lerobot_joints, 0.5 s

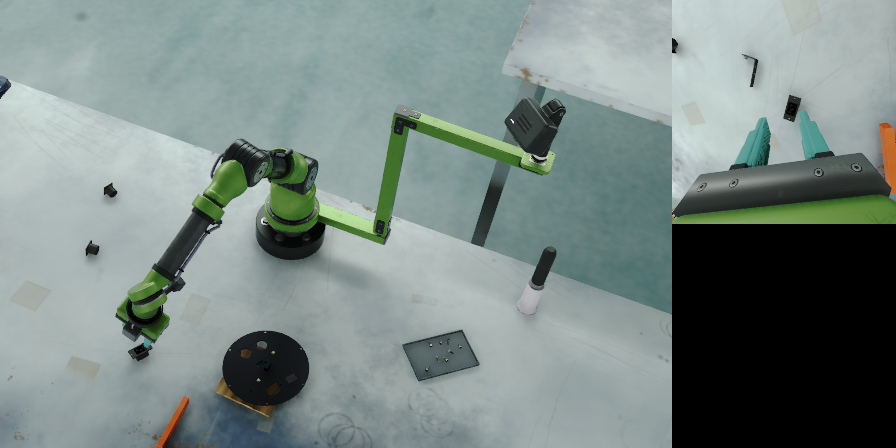R joints 3 41 -10 80 -34 79 -22, 460 -141 854, -16 -26 -95, 9 96 -28, 41. Camera 1297 494 2383, -64 -19 -75, -37 92 9
{"j1.pos": 3.1, "j2.pos": 40.6, "j3.pos": -9.9, "j4.pos": 80.2, "j5.pos": -33.7, "j6.pos": 78.8, "j7.pos": -21.9, "grip.pos": 43}

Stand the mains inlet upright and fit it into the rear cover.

{"j1.pos": 12.9, "j2.pos": 38.7, "j3.pos": -6.7, "j4.pos": 88.3, "j5.pos": -12.4, "j6.pos": 62.4, "j7.pos": -8.0, "grip.pos": 43}
